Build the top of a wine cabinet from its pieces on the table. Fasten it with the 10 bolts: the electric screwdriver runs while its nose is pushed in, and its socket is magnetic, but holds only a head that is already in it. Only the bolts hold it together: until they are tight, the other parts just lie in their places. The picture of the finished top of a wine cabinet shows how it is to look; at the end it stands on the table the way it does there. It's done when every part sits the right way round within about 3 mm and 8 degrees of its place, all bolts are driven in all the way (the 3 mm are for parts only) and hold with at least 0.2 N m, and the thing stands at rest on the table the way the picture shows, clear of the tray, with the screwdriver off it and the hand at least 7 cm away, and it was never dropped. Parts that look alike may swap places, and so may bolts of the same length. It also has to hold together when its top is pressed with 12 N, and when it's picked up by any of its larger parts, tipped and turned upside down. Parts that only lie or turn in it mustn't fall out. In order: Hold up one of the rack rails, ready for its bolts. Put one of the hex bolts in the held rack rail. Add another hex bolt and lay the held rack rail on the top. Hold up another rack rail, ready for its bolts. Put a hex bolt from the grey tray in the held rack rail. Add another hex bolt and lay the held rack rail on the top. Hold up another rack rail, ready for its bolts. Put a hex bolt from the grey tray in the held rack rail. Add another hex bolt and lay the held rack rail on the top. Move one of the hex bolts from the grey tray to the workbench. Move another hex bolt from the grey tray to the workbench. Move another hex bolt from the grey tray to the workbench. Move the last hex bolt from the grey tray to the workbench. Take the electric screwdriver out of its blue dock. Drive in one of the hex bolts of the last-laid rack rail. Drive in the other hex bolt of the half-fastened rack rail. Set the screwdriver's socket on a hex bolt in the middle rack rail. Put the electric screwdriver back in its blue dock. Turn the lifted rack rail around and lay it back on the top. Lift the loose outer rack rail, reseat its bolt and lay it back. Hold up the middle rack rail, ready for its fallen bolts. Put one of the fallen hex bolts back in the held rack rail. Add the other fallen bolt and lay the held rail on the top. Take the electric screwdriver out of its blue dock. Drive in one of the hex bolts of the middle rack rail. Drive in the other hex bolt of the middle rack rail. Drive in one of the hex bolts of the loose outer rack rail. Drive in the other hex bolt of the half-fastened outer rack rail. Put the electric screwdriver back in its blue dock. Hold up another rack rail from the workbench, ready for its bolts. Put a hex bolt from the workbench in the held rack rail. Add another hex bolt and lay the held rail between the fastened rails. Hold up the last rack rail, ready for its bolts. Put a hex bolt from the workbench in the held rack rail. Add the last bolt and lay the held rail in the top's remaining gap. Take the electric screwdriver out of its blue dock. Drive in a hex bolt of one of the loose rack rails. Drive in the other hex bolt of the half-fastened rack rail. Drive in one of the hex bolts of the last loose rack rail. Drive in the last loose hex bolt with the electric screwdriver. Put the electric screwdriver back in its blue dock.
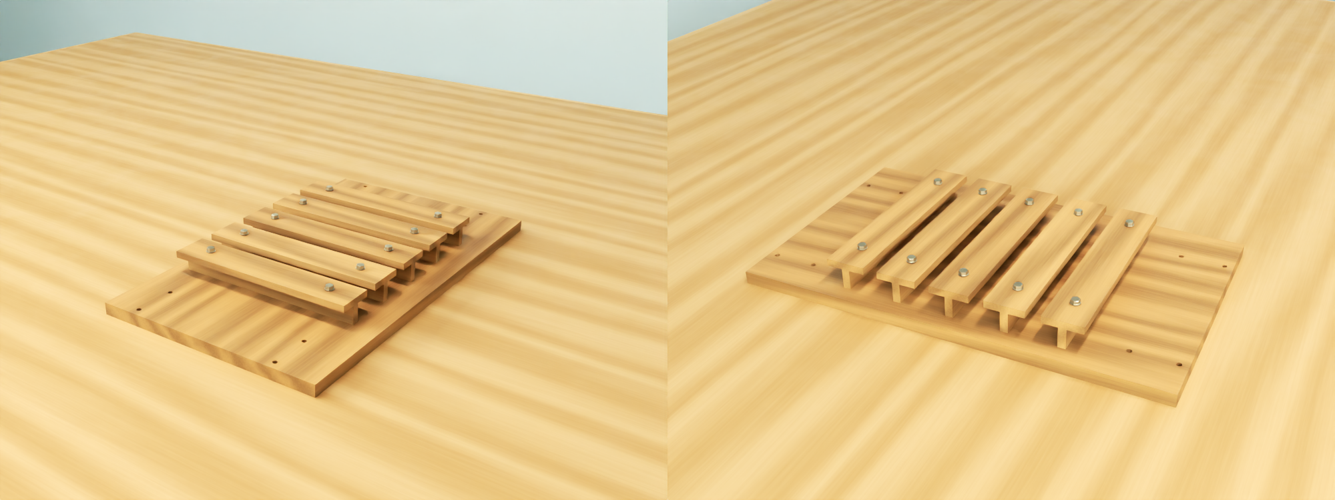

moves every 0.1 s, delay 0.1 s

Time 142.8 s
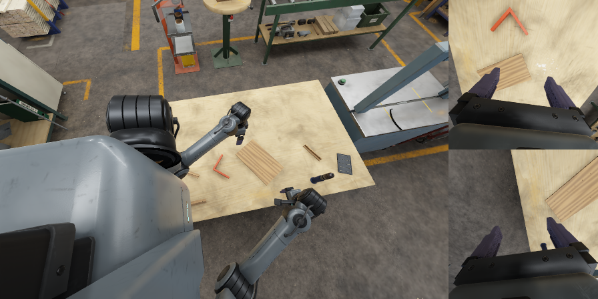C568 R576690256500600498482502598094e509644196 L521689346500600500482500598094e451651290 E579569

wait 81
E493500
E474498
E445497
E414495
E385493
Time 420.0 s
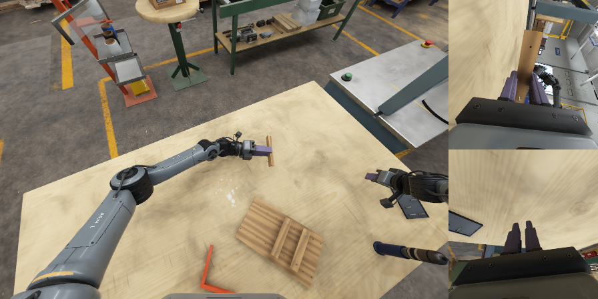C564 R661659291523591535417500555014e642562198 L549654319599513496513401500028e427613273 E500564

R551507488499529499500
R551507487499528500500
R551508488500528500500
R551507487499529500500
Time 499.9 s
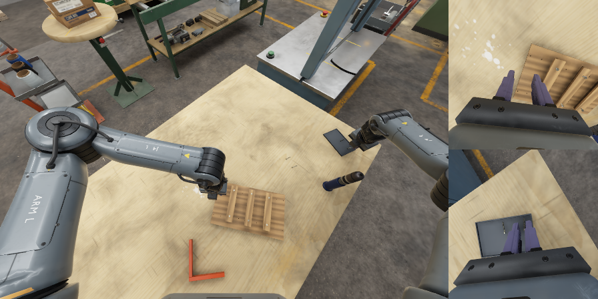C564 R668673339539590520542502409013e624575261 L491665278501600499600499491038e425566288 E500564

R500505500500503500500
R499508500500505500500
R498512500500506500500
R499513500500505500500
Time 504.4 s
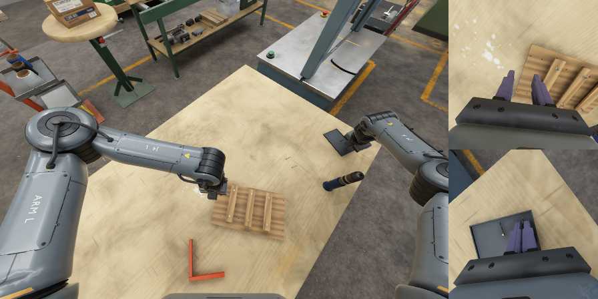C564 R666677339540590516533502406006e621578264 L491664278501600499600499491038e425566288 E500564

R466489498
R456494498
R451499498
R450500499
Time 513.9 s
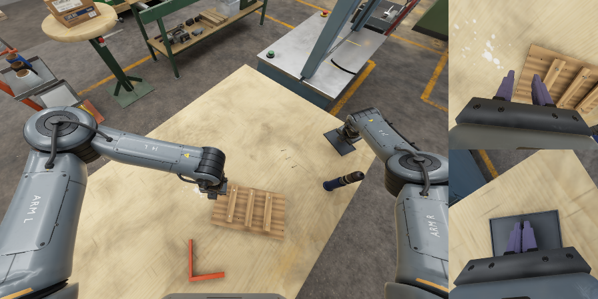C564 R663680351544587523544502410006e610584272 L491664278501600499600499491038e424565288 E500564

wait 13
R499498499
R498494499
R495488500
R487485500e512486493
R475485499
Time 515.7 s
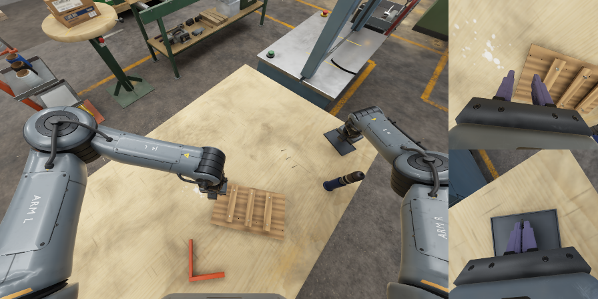C564 R661676351544587523544502410006e614579270 L491664278501600499600499491038e425565288 E500564

R465489498
R456495499
R451500499
R449501498
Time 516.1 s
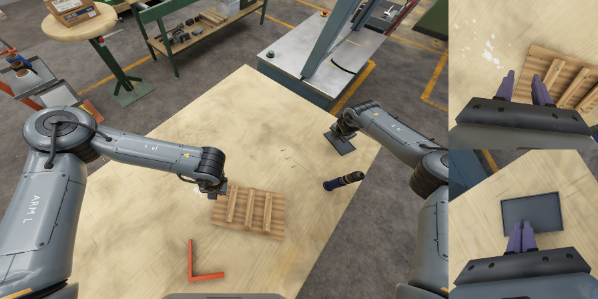C564 R644672350544587523544502410006e616575269 L491664278501600499600499491038e424565288 E500564

R450500498
R450500498
R450501498e484498512
R449501498
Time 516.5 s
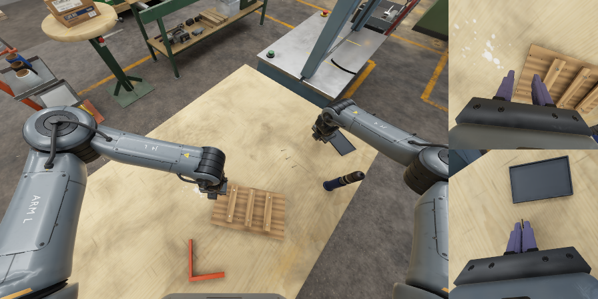C564 R622672349544587523544502410006e611574273 L491664278501600499600499491038e424565288 E500564

R450500498
R450501498
R450501498
R450500498
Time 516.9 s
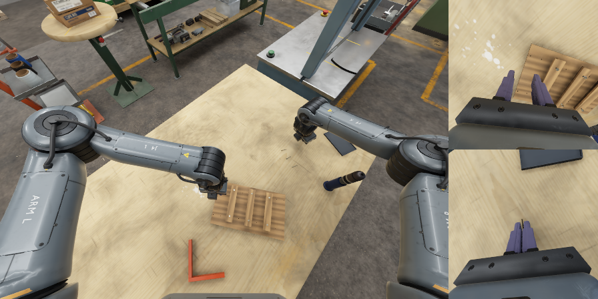C564 R600672348544587523544502410006e601575279 L491663278501600499600499491038e424565288 E500564

R452501498
R456503498e470502512
R463507498e470499511
R474511499
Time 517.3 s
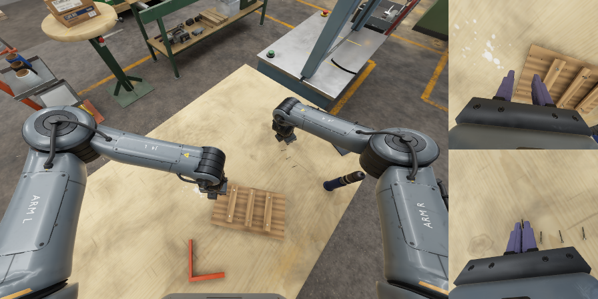C564 R579673348544587523544502410006e589576284 L491663278501600499600499491038e425565288 E500564

R485514499
R495515499
R500512500e495504501
R500508500
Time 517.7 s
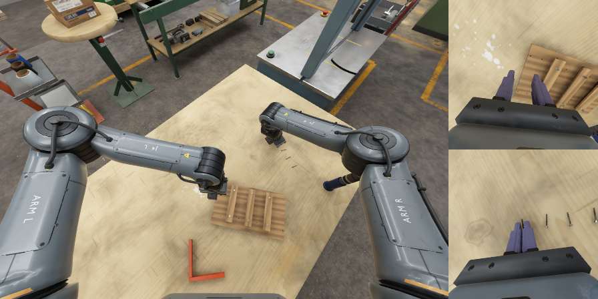C564 R574679347544587523544502410006e584579285 L491664278501600499600499491038e425565288 E500564

R499504501
hold
hold
hold
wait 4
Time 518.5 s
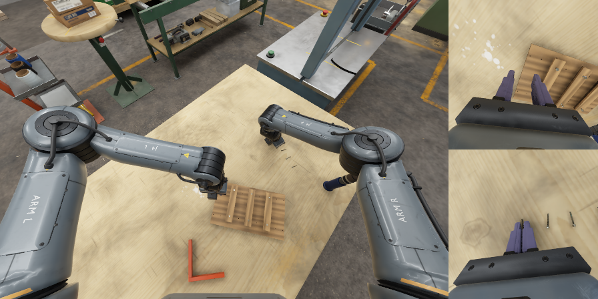C564 R573680347544587523544502410006e583579285 L491663278501600499600499491038e424565288 E500564

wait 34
R501502499500500500514
R501502499500500500508
hold
hold
hold
hold
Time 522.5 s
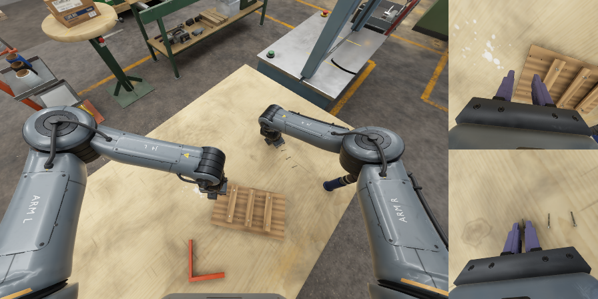C564 R573680348544587523544502410014e583579285 L491663278501600499600499491038e424565288 E500564

hold
R501501498
R501500498
R501498499
R501496500
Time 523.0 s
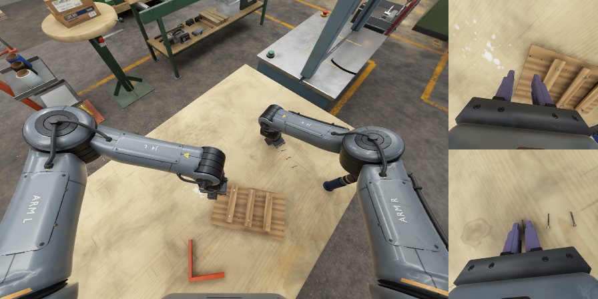C564 R573680347544587523544502410014e584579285 L491664278501600499600499491038e425565288 E500564

R501491500
R500487500
R500483501
R500481500
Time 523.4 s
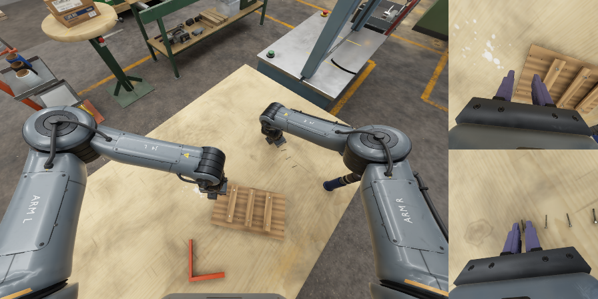C564 R574676347544587523544502410014e585576285 L491663278501600499600499491038e424565288 E500564

R500484500
R500489501e499489501
R500495500
hold
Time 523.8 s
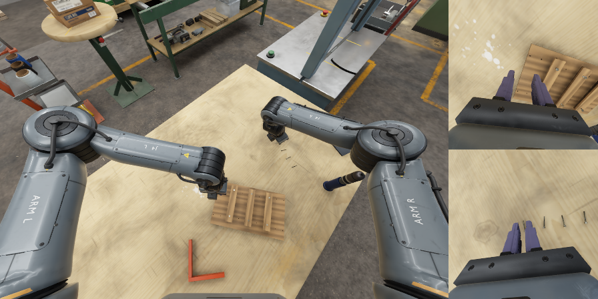C564 R574670347544587523544502410014e586572285 L491663278501600499600499491038e425565288 E500564

hold
hold
hold
R500498500 L500498500
R500494500 L500494500
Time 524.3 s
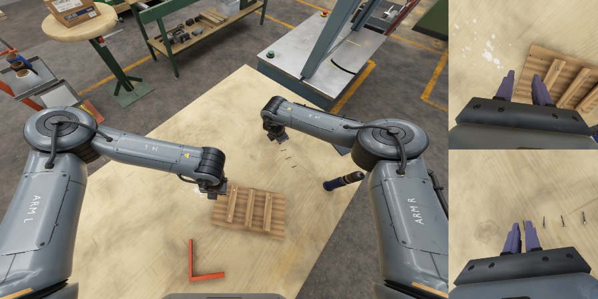C564 R574670347544587523544502410014e586572285 L491664278501600499600499491038e425565288 E500564

R500488500e499488500 L500489500e500488500
R500484500e499481500 L500484500
R499480501e499478500 L500480501
R500477500e499477500 L500477500e500477500
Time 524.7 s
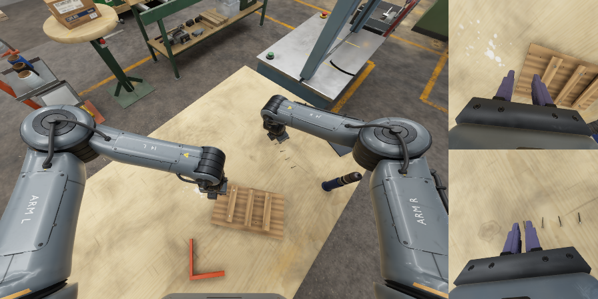C564 R572666344544587522543502410014e583567282 L488660276501600499599499489038e422560288 E500564

R500473500e500472500 L500473500e500473500
R500470500e500469500 L500469500e500470500
R500467500e500467500 L500467500e500467500
R500464500e500465500 L500465500e500465501
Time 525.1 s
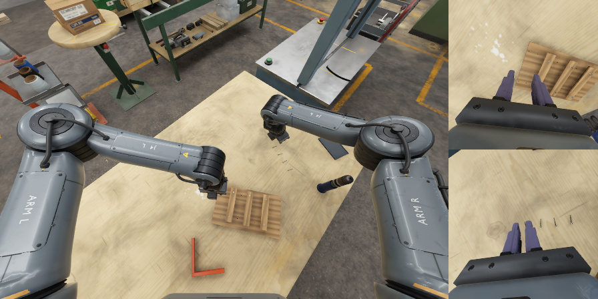C564 R572660348543587524545502411014e584560286 L490654278501600499600499491038e423554288 E500564

R500464500e500464500 L500464500e500464501
R500464500e499464500 L500464500e500464501
R500465500e500464500 L500465500e501465502
R500466500e500466500 L500466501e501466503
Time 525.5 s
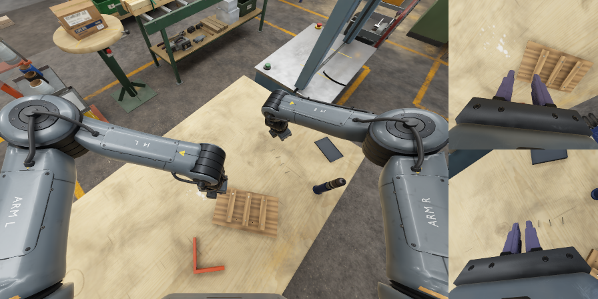C564 R575657348544587523544502410014e587557286 L492651279501600499600499491038e425551288 E500564

R500468500e500468501 L500468501e501467504
R500470500e500470501 L500470500e501470505
R500473500e500473501 L500474499e501473505
R500478500e500477502 L500478500e501477506
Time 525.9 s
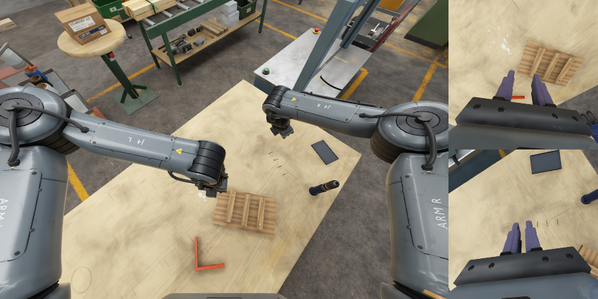C565 R569655346544587523544502410014e581556284 L486649277501600499600499491038e419549285 E500564

R500482500e500481502 L500482500e501481506
R500487500 L500486500e501486506
R500492500 L500491500e501491506
R500496500e502498501
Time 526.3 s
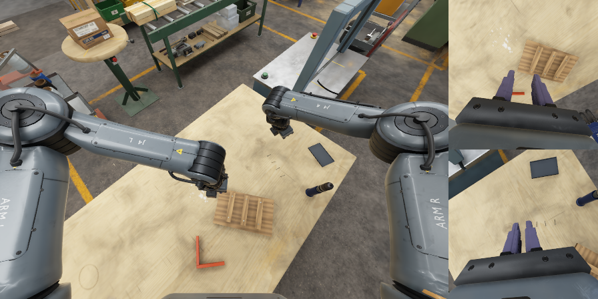C564 R569652347543587524545502411014e581553285 L488646276501600499600499492038e421548285 E500564

Le500499504
hold
hold
hold
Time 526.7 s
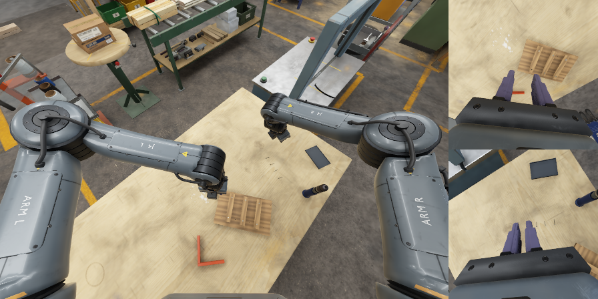C563 R573665350544587523545502411014e584566288 L490659280501600499600499491038e424561290 E500564

L500498500
B499502492
B498507476
B497512459
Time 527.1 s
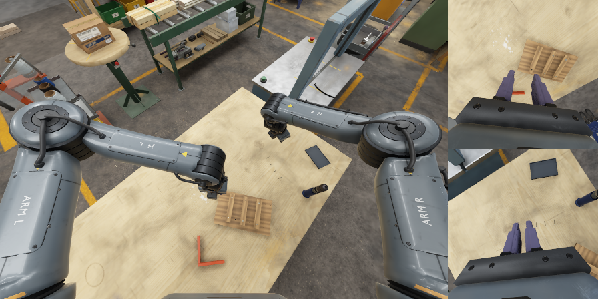C563 R574664349544587523543502410014e586566285 L491658280501600499599499490038e425560292 E500564

B497515447
B497516444
R500500500 B497514450
B497510463
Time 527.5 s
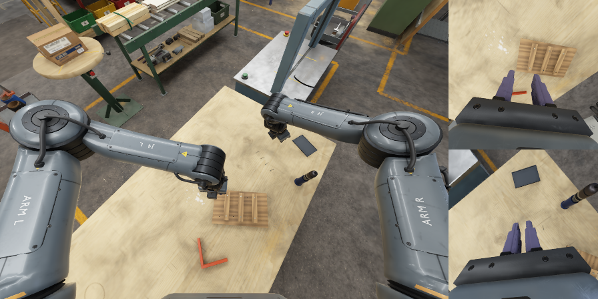C564 R578663344545587522541502409014e588564280 L493657278501600499599499487038e427559291 E500564

B499505481
hold
hold
hold
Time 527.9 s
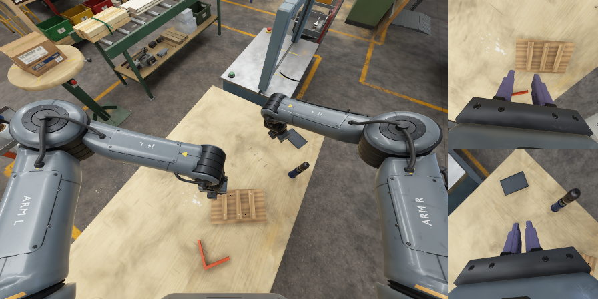C564 R570661351543587524545502411014e582563289 L488656280501600499600499492038e421557289 E500564

hold
hold
hold
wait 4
R501500499500501501540 L500501499500499500462
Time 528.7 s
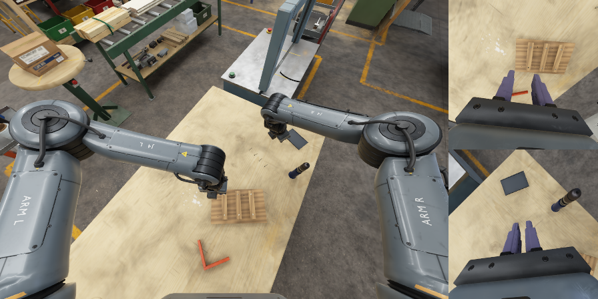C564 R570661350543587524545502411014e582563289 L488656280501600499600499492038e421557289 E500564

R503500497500502502540 L500504498499496499500
R507500494500505503540 L501510495497492497500
R512500491499509506540 L502516493495486495500
R516500487499512509531 L503522490493481493500
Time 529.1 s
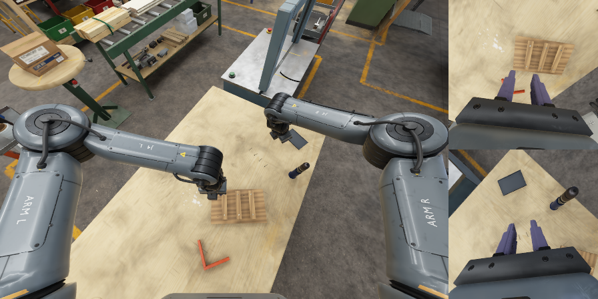C564 R573662348540589520538504407045e587563287 L489660278505600495600495505019e418562289 E500564

R519500484499514511500 L504526488491477492500
R521501483499515511500 L504528487491475491500
R523503483499514510500 L504528488491475491500
R523505483499513510500 L503528488491475491500
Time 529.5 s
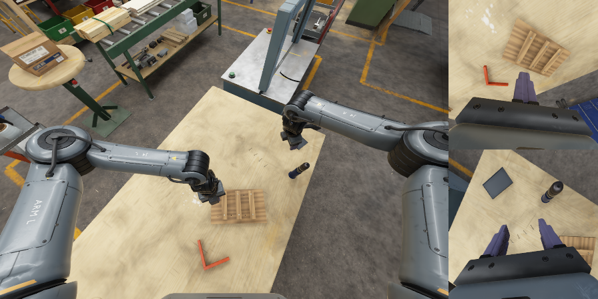C564 R582662340529595511516507401062e601563281 L491672273522597487590486542000e407577285 E500564

R523507483499512509500 L504528488491475491500
R524507482499511508500 L504528488491475491500e475530481
R525507482499511508500 L503528488491475491500
R525508482499512509500e526502478 L504527489491474491500
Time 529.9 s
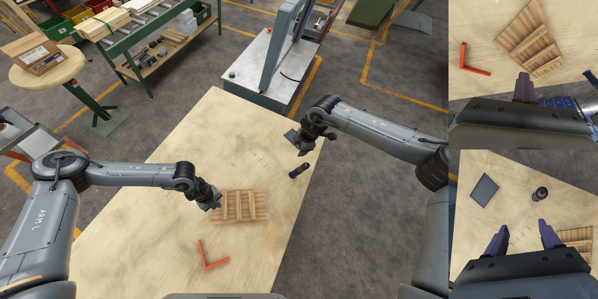C564 R593665333517598506497506400062e614565272 L493684268540591485565483574000e397590276 E500564

R524508482499512509500 L504527489491474491500
R523507483499511508500 L504527490491475491500
R521506484499509507500 L503527490491475491500
R517505487499508506500 L502527490492475491500e487524470
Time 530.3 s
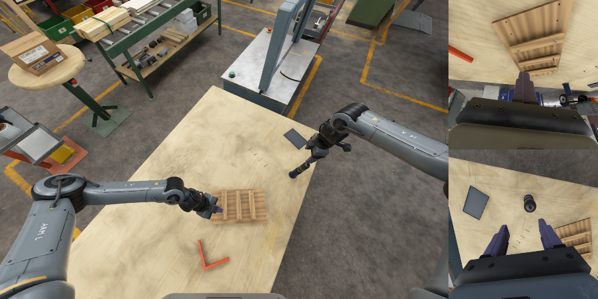C564 R603667325506600502480503402062e624566262 L495695263556582492529490595000e388603264 E500564

R512504491500506504500 L502525491492477492500
R506502496500503502500 L502521493493481493500
R502501499500501501500 L501515496495486495500
L500509498498491497500
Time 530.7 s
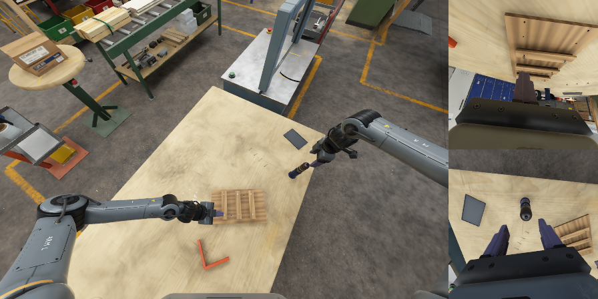C564 R606670323502600502474502403062e627567259 L496706260565576501500499600000e385612254 E500564

hold
hold
R500500500
hold
L500500499
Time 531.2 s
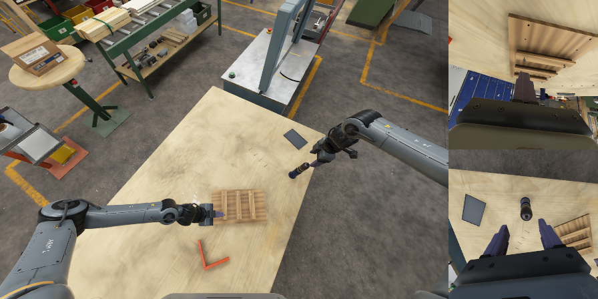C564 R606670323502600502474502403062e627567259 L496707260566575503496499600000e385613252 E500564

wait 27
R500501500
R500505499
R499512498
R499522497
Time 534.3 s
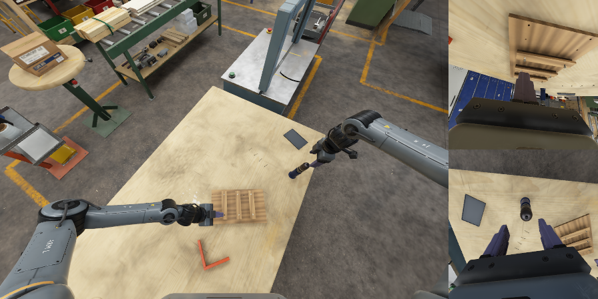C564 R606671323502600502474502403062e626568259 L496707260566575503496499600000e385613252 E500564

R499529497
R499535496
R499537497
R500534498
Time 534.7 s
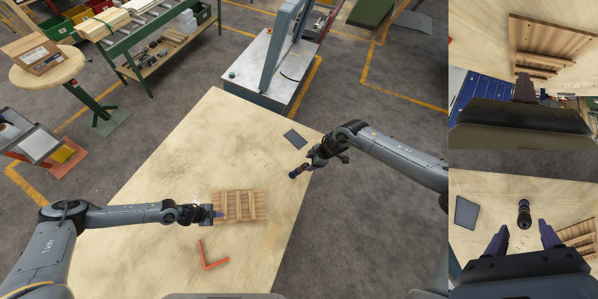C564 R606685321502600501474502403062e624575261 L496707260566575503496499600000e385613252 E500564

R501530500
R501525500
R500519499
R500512500
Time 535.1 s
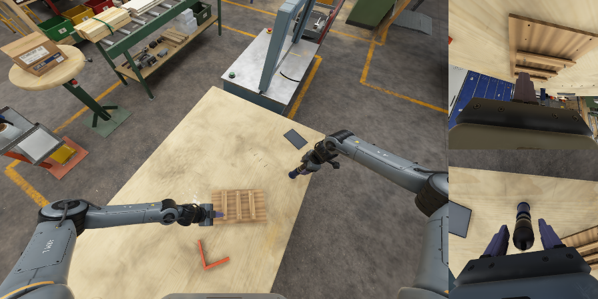C564 R606698321502600502474502403062e621581263 L496707260566575503496499600000e385613252 E500564

R500507500
hold
R500501500
hold
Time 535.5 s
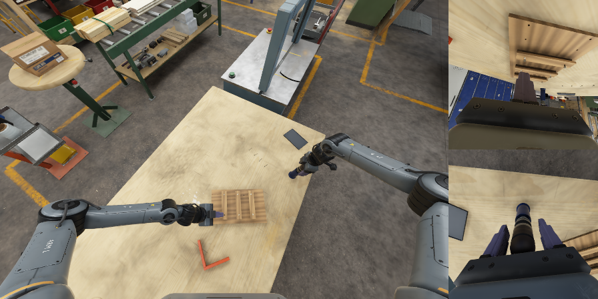C564 R606700321502600502474502403062e620583264 L496707260566575503496499600000e385613252 E500564

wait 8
R500500500500500500460
R500500500500500500460
R500500500500500500460
R500500500500500500460
R500500500500500500460
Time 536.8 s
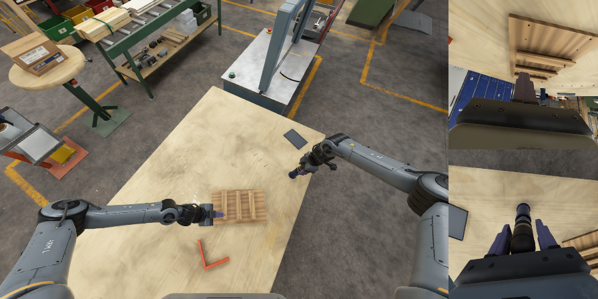C564 R606700321502600502474502403037e620583264 L496707260566575503496499600000e385613252 E500564

R500500500500500500490
R500500500500500500490
R500500500500500500490
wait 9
R500496500 L501501500
R500490500 L503503501
R500478501 L507506501
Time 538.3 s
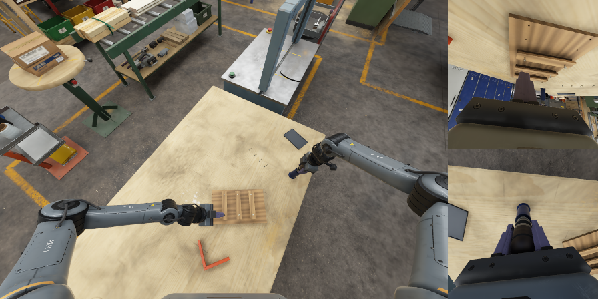C564 R606699320502600502474502403035e621582263 L496707260566575503496499600000e386614253 E500564

R501466501e510480495 L510508500
R501456501 L510509500
R500450500 L509508500
R495452499 L507505500
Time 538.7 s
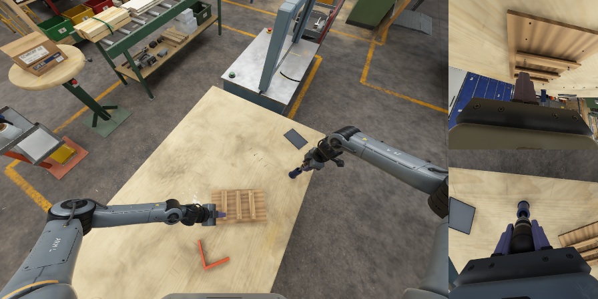C564 R606683321502600502474503404035e626572259 L500710260566575503496499600000e390617253 E500564

R489459497 L503503501
R478470494
R467481492e498491503
R458490489
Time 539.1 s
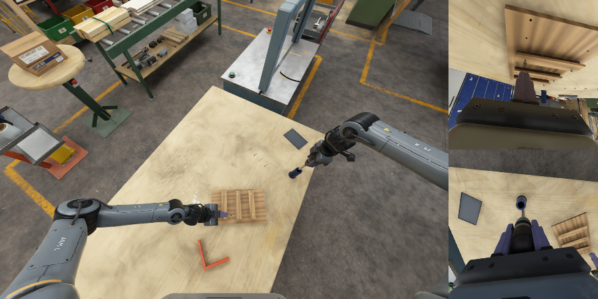C564 R599667319502600502474503404035e628566258 L501711260566575503496499600000e391617253 E500564

R453496487
R451500485
R451500485e486501517
R451501486500502500500
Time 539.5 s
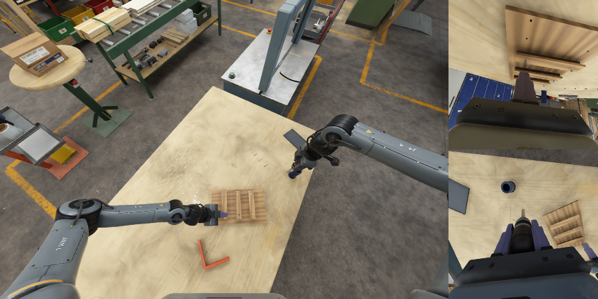C564 R578667312502600502474502403035e623568263 L501712260566575503496499600000e391618253 E500564

R451503486500505500500
R451506485500508501500
R452510485500510501500e475509522
R453511485500512500500 Le500499501
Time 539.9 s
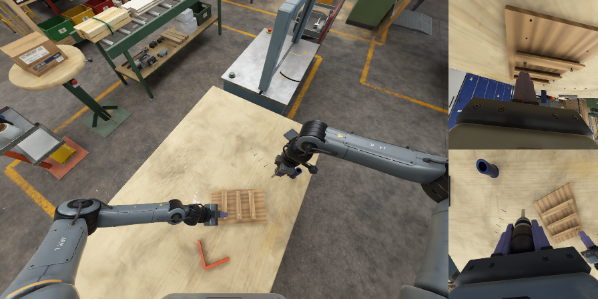C564 R556669306502600502465503406035e613571273 L501711260566575503496499600000e390619254 E500564

R453510484499512500500e468512521
R451509485500513500500e464509522
R452512484500513500500e460507522
R452510485500513500500
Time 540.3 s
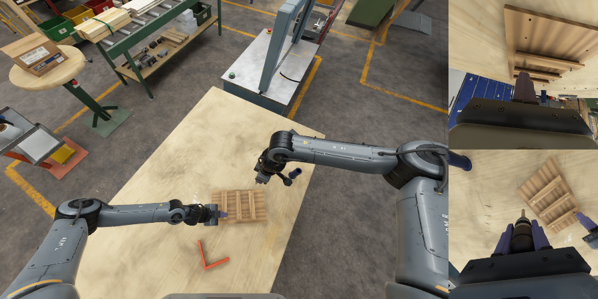C564 R535675299503600502448503415035e597575282 L501712260566575503496499600000e390618254 E500564

R452510485500513500500
R453511485500513500500e455507514
R455512486500512500500e454502512
R460514489500510500500
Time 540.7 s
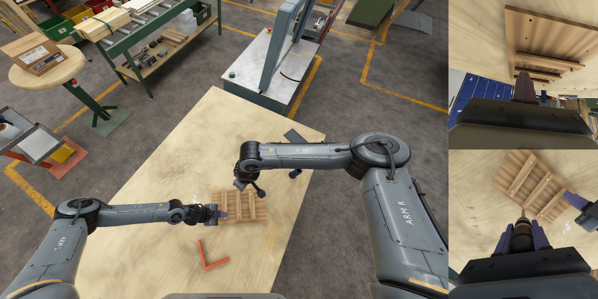C564 R514679292503600501432503427035e577578289 L501711260566575503496499600000e391617254 E500564

R467516491500507500500
R476514494500504501500
R485511498
R493506500
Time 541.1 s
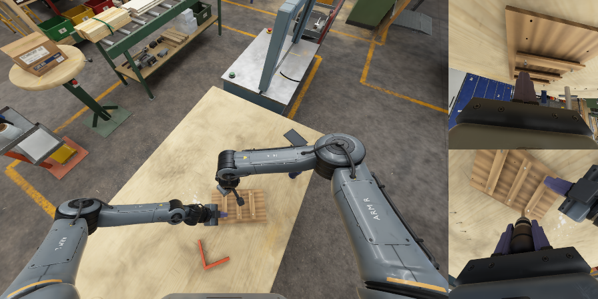C564 R501686288503600501425503433035e566585289 L501712260566575503496499600000e391618254 E500564

hold
hold
hold
hold
hold
